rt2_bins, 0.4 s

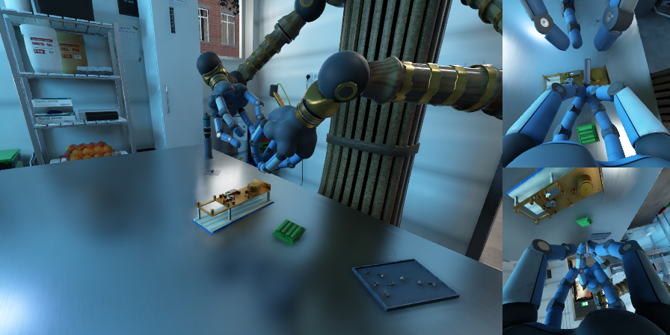R 569 -7 230, 0 74 -68, -49 59 64, 56, tips 0 -38 179, 37 0 179, 0 37 179, -37 0 179. L 571 75 169, 0 -71 -71, -71 -50 50, 3, tips 0 12 176, 11 0 176, 1 -11 176, -11 2 176. Base. Camera 945 519 345, -57 -76 -32, -80 60 1

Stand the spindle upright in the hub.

0 128 130 127 127 103 148 182 128 128 128 128 128 128 128 128 128 128 128 128 128 128 128 128 128 128 255 128 128 128 128 128 128 128 128 128 128 128 128 128 128 128
